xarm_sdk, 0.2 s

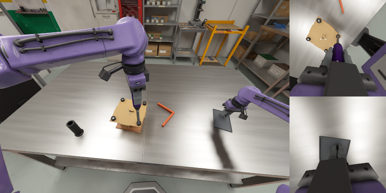R 509 -541 17, 13 -1 -99, -12 -99 0, 8. L 420 16 289, 0 -1 -100, -97 -25 0, 34. Base. Head -3 45. Camera 131 -4 584, 71 -3 -71, -5 -100 0
right.set_servo_cartesian([509.4, -540.7, 16.7, -179.9, -7.5, -6.6])
right.set_gripper_position(73)
left.set_servo_cartesian([419.7, 15.9, 289.4, 179.9, -0.3, -75.3])
left.set_gripper_position(304)
base.move(0.0, 0.0, 0.0)
head.move(-2.6, 45.1)

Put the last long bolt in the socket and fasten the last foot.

right.set_servo_cartesian([508.9, -540.8, 14.9, -179.8, -7.4, -6.7])
right.set_gripper_position(81)
left.set_servo_cartesian([420.9, 15.7, 284.1, 179.9, -0.4, -75.3])
left.set_gripper_position(213)
base.move(0.0, 0.1, 0.0)
head.move(-2.8, 45.1)
